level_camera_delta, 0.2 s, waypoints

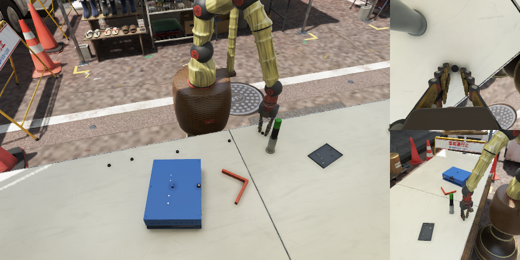R 345 941 940, 0 100 0, -86 0 51, 26. Base. Camera 961, -3 70 71, 100 4 0

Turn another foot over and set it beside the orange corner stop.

R500501501500500500490
